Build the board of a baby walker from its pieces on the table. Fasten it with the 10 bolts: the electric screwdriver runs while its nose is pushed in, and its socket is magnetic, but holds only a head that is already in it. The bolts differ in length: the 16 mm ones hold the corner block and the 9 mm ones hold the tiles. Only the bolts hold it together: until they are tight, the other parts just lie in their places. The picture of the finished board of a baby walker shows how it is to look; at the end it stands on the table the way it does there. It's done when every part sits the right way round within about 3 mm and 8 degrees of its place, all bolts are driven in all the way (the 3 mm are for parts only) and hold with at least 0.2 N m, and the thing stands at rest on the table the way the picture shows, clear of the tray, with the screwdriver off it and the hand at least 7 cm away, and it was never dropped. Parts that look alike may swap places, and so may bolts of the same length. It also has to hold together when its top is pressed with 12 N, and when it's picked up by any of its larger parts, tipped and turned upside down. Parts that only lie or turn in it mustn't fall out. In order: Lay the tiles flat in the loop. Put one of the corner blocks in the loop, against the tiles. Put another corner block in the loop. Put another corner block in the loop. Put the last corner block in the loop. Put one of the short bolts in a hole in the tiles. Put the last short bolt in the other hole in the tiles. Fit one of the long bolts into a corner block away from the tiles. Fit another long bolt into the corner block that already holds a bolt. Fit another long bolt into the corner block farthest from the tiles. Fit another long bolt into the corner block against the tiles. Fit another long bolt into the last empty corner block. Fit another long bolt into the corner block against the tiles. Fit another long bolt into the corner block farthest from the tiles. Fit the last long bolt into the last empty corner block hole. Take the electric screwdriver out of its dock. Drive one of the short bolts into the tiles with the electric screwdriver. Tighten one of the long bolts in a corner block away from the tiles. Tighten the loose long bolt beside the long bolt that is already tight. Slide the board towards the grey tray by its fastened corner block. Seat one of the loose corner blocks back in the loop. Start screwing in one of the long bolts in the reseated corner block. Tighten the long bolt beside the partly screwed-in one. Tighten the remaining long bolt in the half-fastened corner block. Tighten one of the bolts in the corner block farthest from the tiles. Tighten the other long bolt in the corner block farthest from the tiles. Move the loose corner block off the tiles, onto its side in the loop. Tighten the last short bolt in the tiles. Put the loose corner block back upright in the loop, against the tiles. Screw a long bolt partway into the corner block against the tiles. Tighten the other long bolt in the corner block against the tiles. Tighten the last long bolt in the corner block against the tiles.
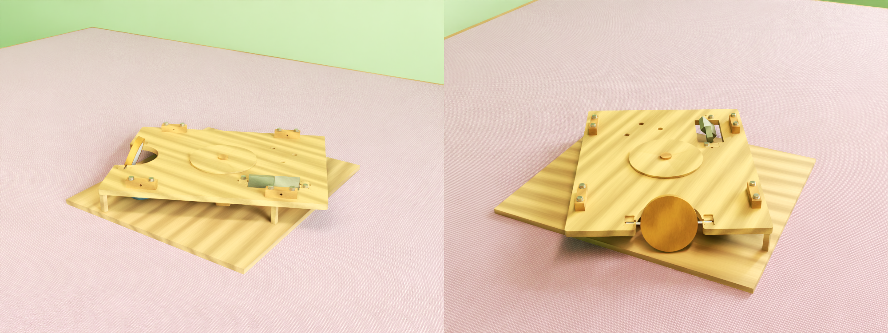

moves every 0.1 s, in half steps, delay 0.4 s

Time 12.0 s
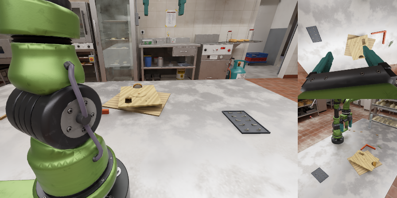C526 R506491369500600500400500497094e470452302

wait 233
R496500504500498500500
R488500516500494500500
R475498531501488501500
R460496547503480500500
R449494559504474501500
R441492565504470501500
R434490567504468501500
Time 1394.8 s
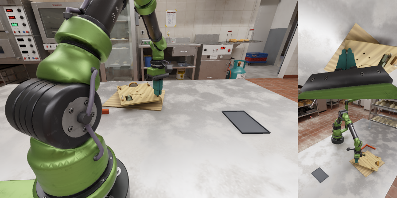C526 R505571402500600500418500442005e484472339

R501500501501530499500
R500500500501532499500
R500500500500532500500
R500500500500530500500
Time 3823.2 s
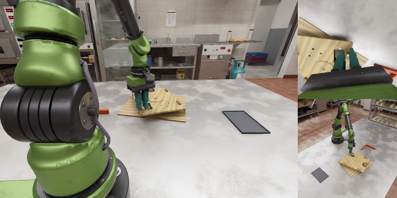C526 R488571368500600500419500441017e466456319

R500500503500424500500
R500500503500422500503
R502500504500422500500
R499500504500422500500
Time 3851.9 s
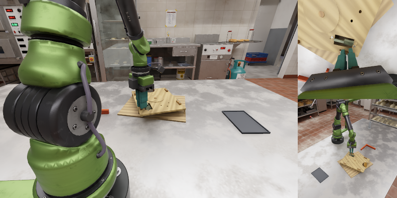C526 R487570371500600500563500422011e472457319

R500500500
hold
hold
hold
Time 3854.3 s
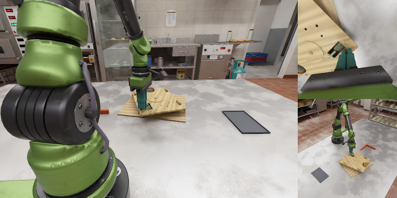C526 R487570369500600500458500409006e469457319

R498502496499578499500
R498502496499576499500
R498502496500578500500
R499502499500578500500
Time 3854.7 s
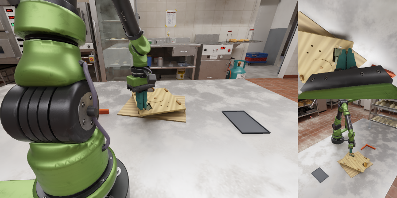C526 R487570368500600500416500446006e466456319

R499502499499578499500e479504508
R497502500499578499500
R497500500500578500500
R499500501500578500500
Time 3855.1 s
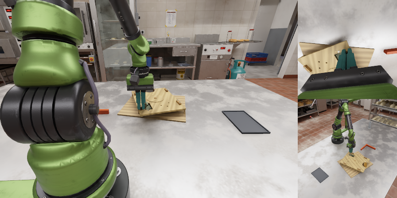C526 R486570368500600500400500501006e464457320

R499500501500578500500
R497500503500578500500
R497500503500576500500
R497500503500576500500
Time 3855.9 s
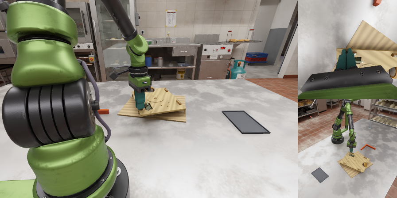C526 R485571369500600500459500591006e457458322

R499500501500530500500
hold
hold
hold
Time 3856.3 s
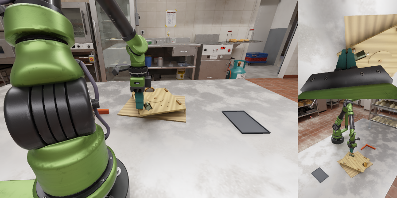C526 R485571369500600500510500599006e452459324

R501502499500488500500
R501502499500472500500
R501500499500452500500
R499500499500434500500
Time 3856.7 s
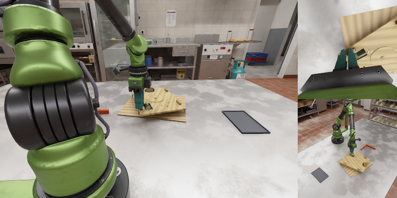C526 R485571370500600500519500598011e450460325

R500500497500426500500
R501500496500422500500
R501500496500422500500
R500498497500422500500
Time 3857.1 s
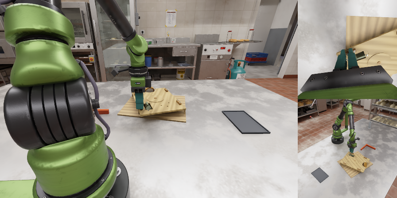C526 R485571369500600500493500600011e452459324

R503498497500424500500
R504498496500424500500
R503500497500422500500
R504502498500422500500
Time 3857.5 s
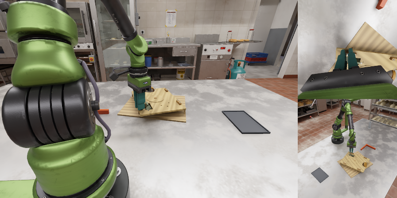C526 R485571369500600500440500580011e457458322

R506502500500422500500
R504500501499422499500
R504498501499422499500
R503498500500424500500
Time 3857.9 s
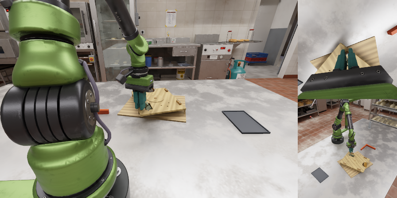C526 R486570368500600500409500542011e461457320

R503498500500424500500
R503500503500422500500
R504500504499422501500
R504500504499422501500
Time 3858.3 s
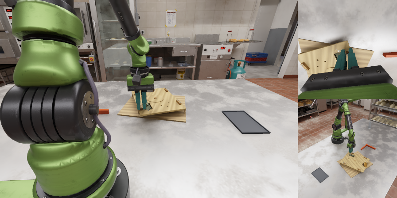C526 R487571368501600500402500478011e464457320

R503500503500422500500
R501500501500424500500
R501500501500424500500
R502500504500422500500
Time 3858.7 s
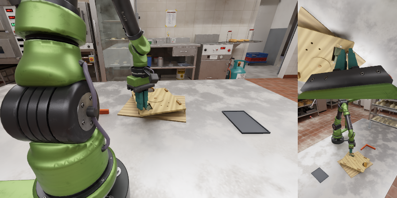C526 R487570369500600499430500429011e467456319

R500500506500422500500
R499500504500422500500
R499500504500422500500
R499500504500424500500e503500500
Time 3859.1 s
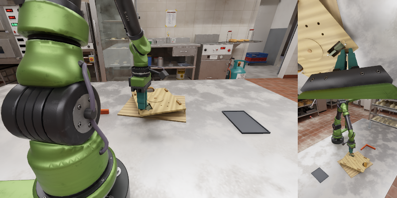C526 R488571369500600500479500402011e469457319

R499500504500434500500
R497500503500450500500
R499500501500470500500
hold
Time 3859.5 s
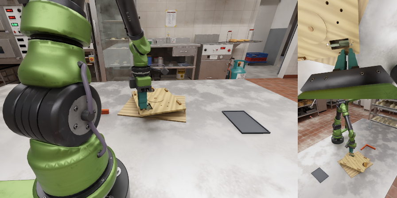C526 R488570370500600500536499407011e472457319

hold
hold
hold
hold
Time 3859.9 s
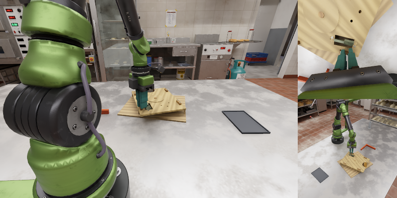C526 R487570371500600500563499422011e472457319

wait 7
R500500500500500500497
R500500500500500500508
hold
hold
R499500501500500500497
hold
R500500500500500500497
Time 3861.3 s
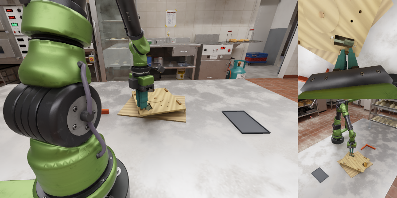C526 R487571370500600500563499422007e472457319

hold
R500500500
hold
hold
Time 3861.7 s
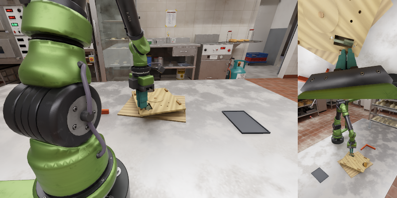C526 R487571371500600500563499422006e472457319

hold
hold
hold
hold
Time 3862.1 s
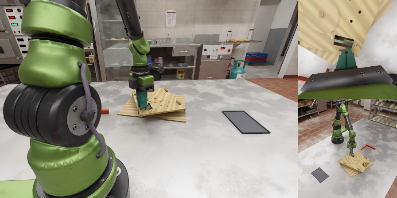C526 R487571371501600500563499422006e472457319

hold
hold
hold
R501500499501512501500
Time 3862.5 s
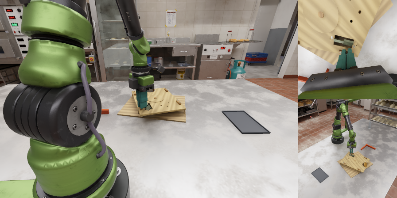C526 R487571371500600500563499422006e472457319

R501500499501528501500
R503500497500548500500
R501500496499564499500
R501500496499574499500
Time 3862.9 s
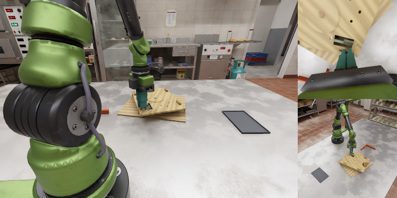C526 R487571371500600500562500422006e472457319

R501500496500578500500
R501502496500578500500
R500502494500578500500
R498502496500578500500
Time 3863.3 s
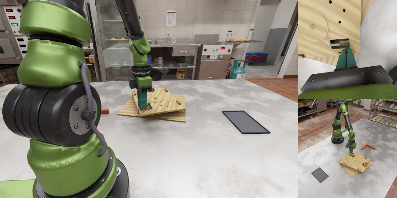C526 R488571370500600500528500404006e471457319

R498502496500578500500
R498502496499576499500
R498500496499576499500
R497500497500578500500
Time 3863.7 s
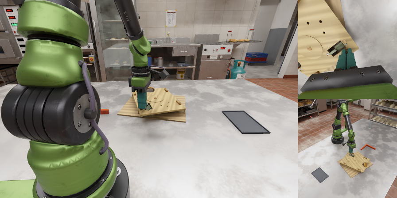C526 R488571369500600500471500404006e469456319

R497500497500578500500
R497500497500578500500
R497500497500578500500
R497500500500576500500
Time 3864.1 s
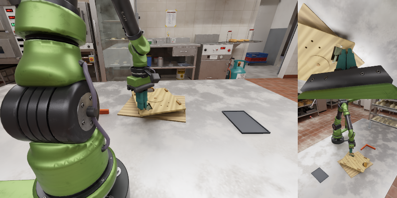C526 R487571368501600500429500430006e467456319

R497500500500576500500
R497500503500578500500
R497500503500578500500e478504510
R497500503500578500500
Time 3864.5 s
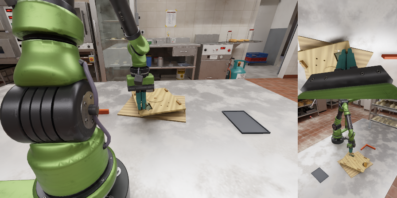C526 R487571368500600500402500480006e464456320

R497500503501578499500
R499500504501578499500
R499500504500576500500
R500500503500576500500
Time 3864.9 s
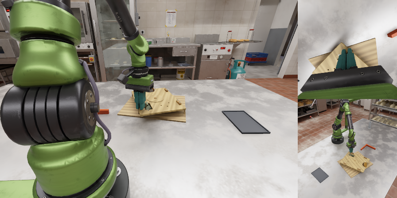C526 R486571368500600500409500542006e461457321

R502500504501578499500
R502500504501578499500
R499500504500578500500
R499498504500566500500
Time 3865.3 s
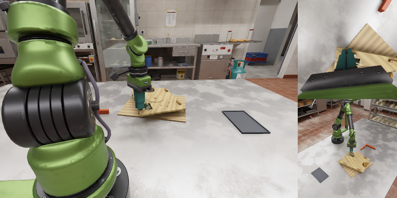C526 R485571369500600499447500585006e457458322

R500498503501550499505
R500498503501530499500
R501500501500512500500
hold
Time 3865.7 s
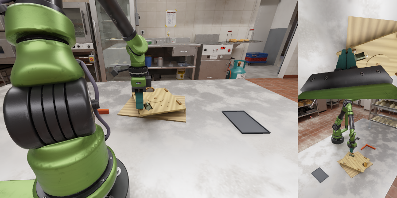C526 R485571369500600500501500600006e453459324

hold
R499500499500488500500
R499500499500472500500
R500500497500452500500
